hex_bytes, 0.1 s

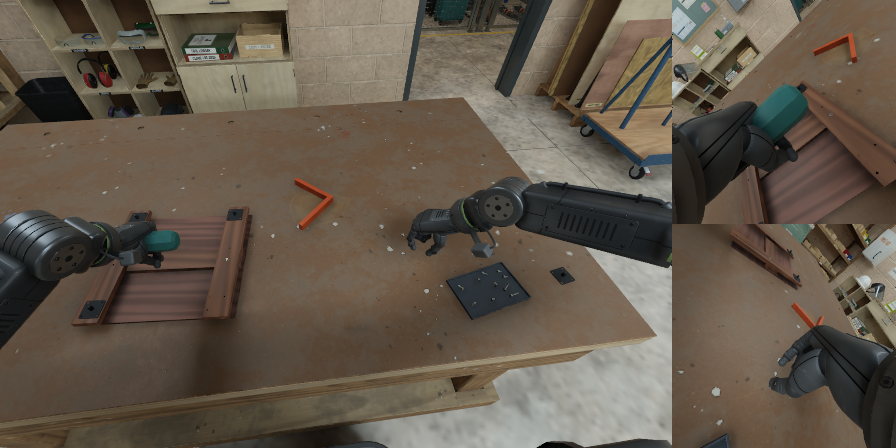R 180 520 379, -1 100 0, -89 0 46, 10, tips 12 23 105, 13 56 106, 6 36 62, -9 33 55, -18 33 50. L -328 471 322, 8 100 1, 0 1 -100, 0, tips 13 -39 97, 19 -19 92, 5 -35 64, -8 -32 62, -19 -31 61. Base. Camera 596, 0 76 65, 100 0 0

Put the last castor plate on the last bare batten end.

800800800800800800DED800800800800800800800800800800800800800800800800800800800800800FFF8008008007F77FB80F8008008008008008008008008007FF6CE800
